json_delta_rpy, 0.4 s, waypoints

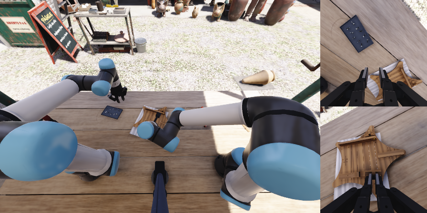R 291 31 106, 50 -12 -86, -44 -89 -14, 7. L 460 270 190, 0 1 -100, 65 -76 -1, 26. Camera -87 -1 855, 59 0 -81, -1 -100 0

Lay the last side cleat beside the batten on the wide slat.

{"right": {"position": {"x": -30.3, "y": 18.1, "z": -44.1}, "rotation": {"roll": -6.2, "pitch": 3.0, "yaw": 5.3}, "grip": 0.00}, "left": {"position": {"x": 0.0, "y": 0.1, "z": 0.0}, "rotation": {"roll": -0.1, "pitch": 0.0, "yaw": 0.0}}}
